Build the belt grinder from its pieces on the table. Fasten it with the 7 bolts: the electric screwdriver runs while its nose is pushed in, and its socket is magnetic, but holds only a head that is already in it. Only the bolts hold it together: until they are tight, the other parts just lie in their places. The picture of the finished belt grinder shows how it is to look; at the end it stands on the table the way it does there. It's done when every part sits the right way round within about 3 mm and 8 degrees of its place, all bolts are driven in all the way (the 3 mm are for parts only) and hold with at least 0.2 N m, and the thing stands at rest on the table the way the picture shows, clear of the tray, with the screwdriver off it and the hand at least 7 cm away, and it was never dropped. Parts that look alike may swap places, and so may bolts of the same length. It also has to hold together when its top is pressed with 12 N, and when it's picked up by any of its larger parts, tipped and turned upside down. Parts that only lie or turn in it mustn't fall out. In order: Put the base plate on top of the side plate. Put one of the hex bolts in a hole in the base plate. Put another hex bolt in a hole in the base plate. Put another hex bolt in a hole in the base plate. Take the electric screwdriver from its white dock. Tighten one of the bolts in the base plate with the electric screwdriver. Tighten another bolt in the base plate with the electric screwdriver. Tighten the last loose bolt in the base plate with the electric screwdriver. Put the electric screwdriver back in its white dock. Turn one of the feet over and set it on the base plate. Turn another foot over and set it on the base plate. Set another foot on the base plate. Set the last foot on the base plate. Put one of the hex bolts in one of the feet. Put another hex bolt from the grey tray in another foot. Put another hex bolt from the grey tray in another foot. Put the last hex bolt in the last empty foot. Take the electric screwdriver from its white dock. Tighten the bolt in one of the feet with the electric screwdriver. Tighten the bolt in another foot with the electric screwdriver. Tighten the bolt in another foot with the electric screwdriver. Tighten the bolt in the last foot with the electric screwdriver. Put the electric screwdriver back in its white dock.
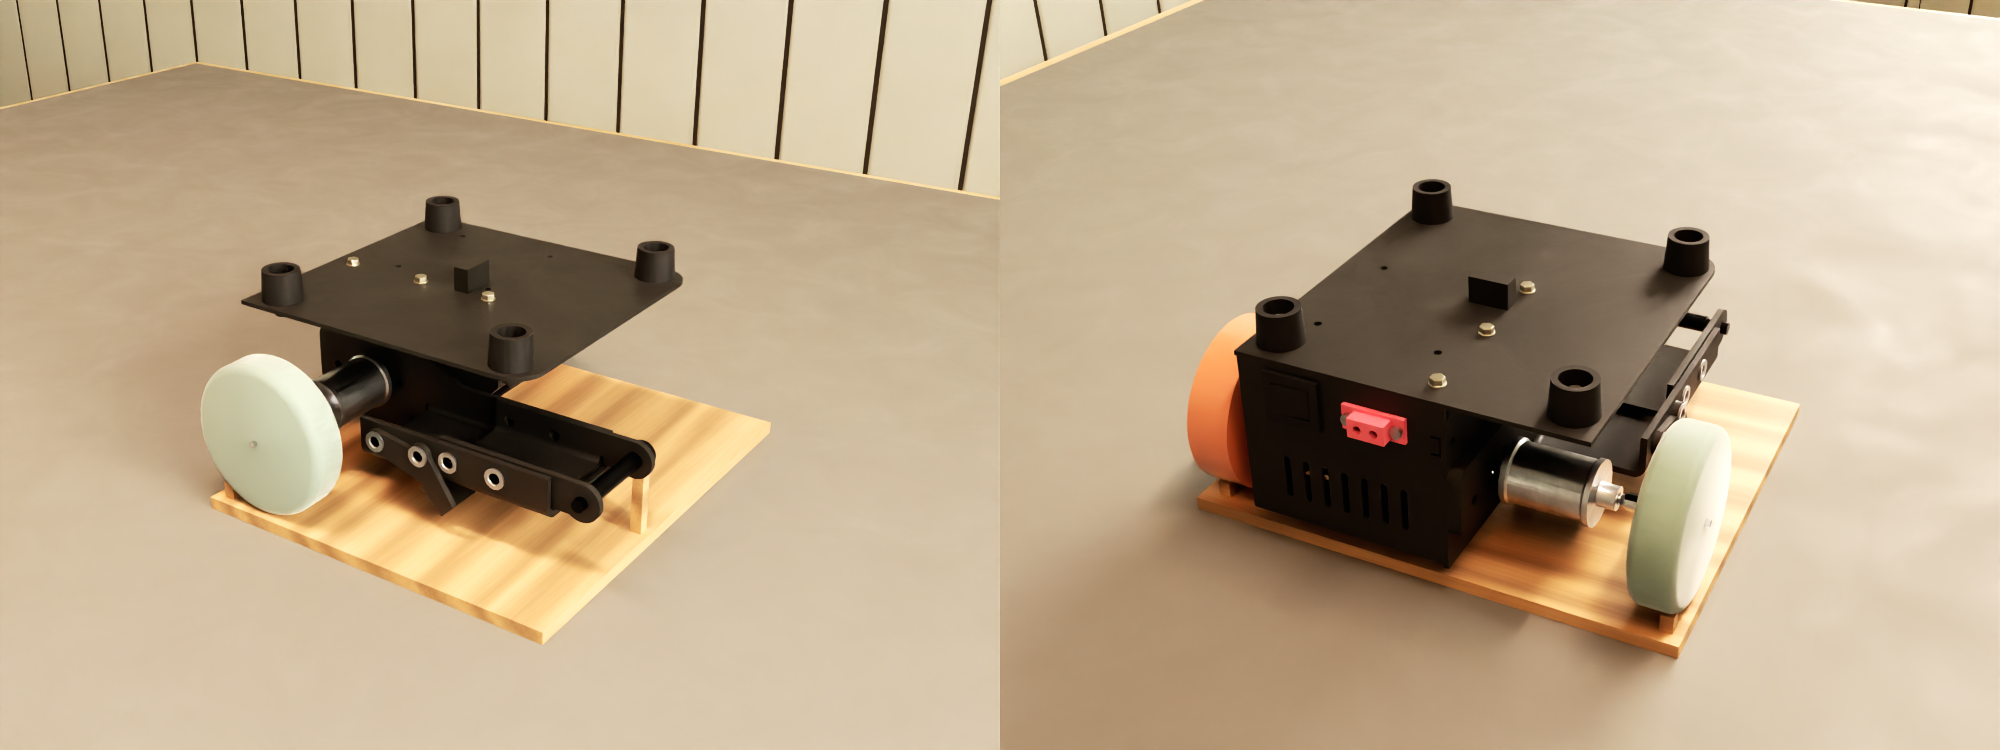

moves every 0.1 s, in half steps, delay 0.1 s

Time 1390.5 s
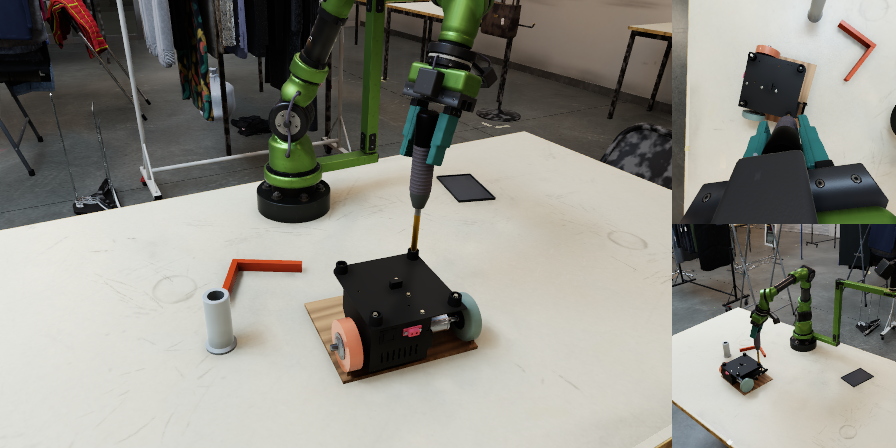C529 R532574432476594475430501572038e508516514

hold
hold
hold
hold
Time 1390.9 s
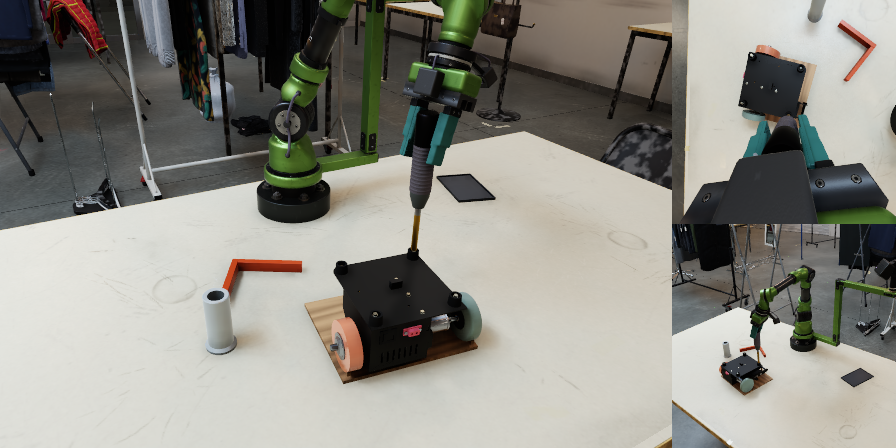C529 R532574432476594475430501572038e508516514

hold
hold
hold
hold
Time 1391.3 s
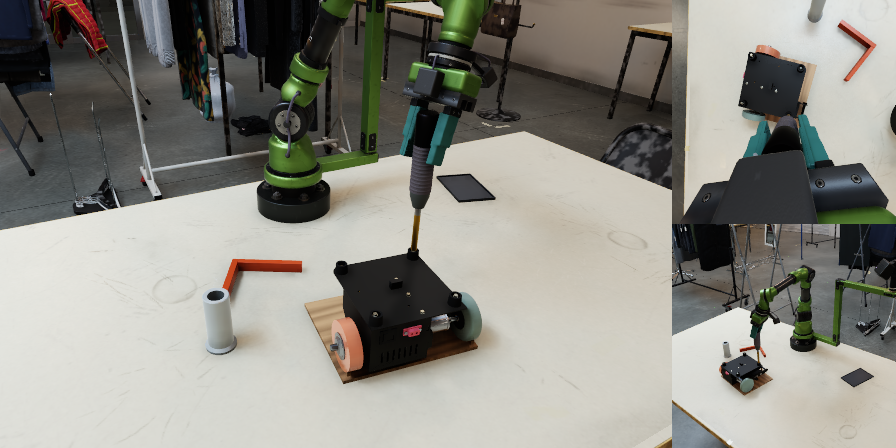C529 R532574432476594475430501572038e508516514

hold
hold
hold
hold
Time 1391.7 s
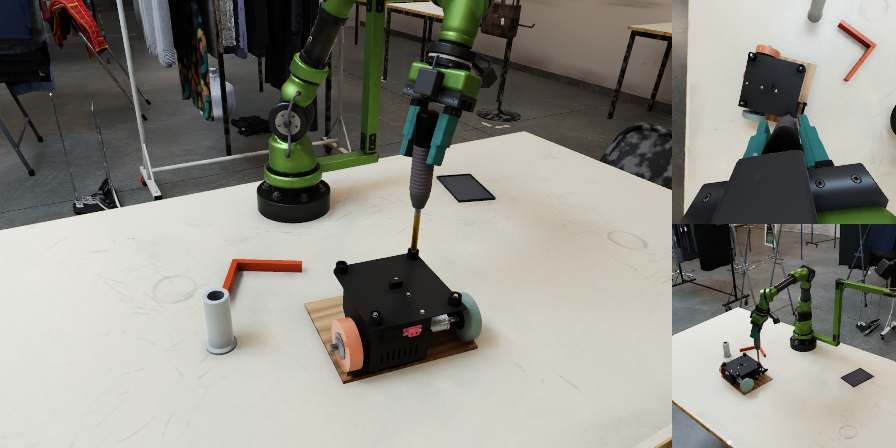C529 R532574432476594475430501572038e508516514

hold
hold
hold
R498498500
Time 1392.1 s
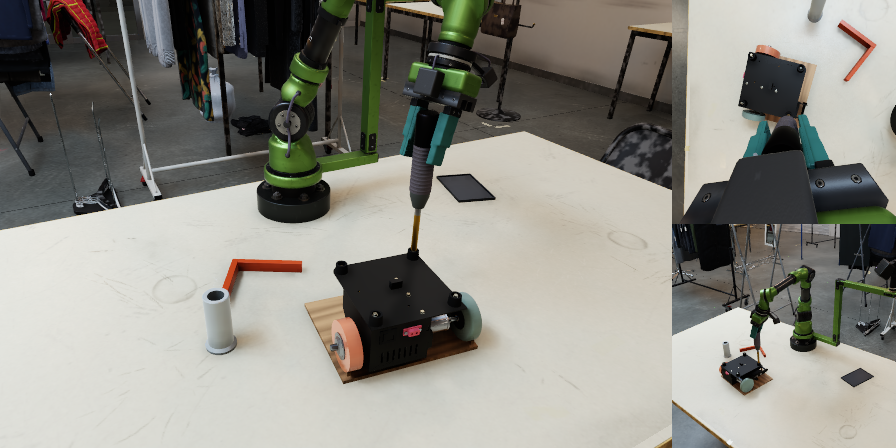C529 R532574432476594475430501572038e508516514

hold
hold
hold
hold
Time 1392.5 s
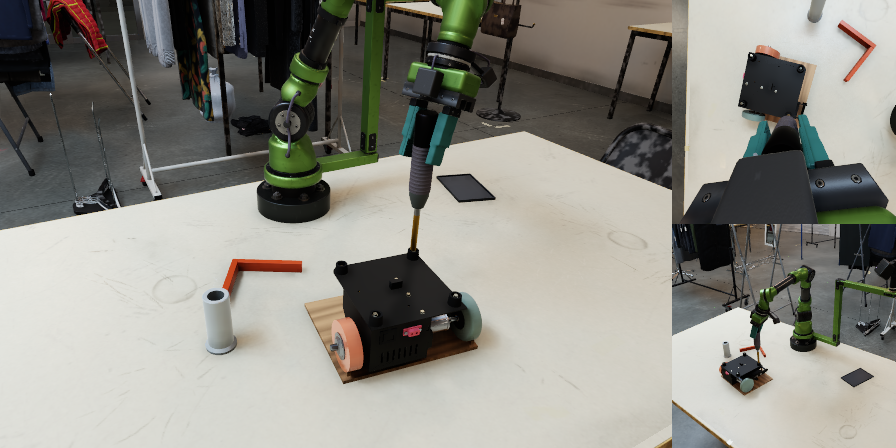C529 R532574432476594475430501572038e508516514

hold
hold
hold
hold
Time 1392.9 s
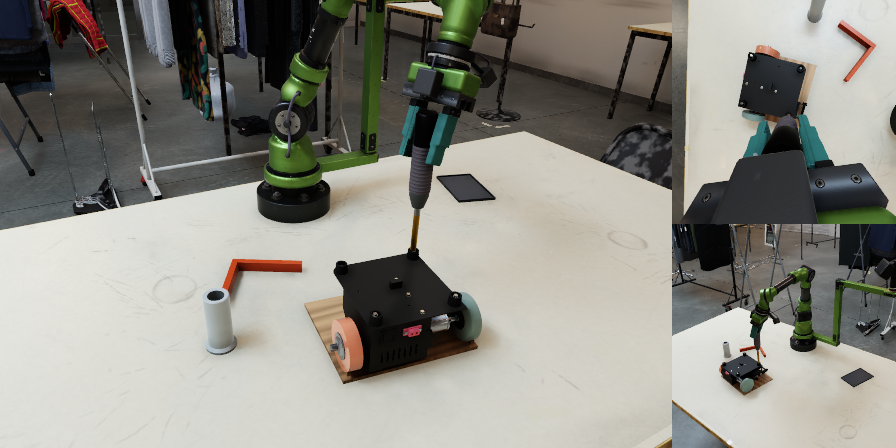C529 R532574432476594475430501572038e508516514

hold
hold
hold
hold
